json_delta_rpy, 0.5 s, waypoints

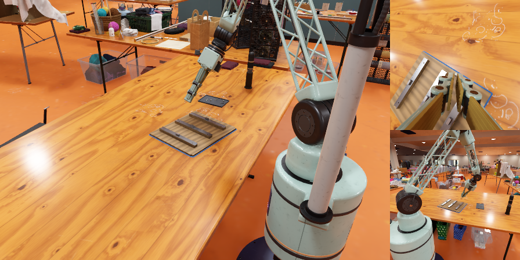R 644 -274 111, 31 47 -83, 19 -88 -43, 6. Base. Camera -7 943 728, 39 -77 -50, -89 -46 1

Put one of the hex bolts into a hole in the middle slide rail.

{"arm": {"position": {"x": 0.0, "y": 58.3, "z": -18.8}, "rotation": {"roll": -19.2, "pitch": -9.4, "yaw": 50.5}, "grip": 0.00}}
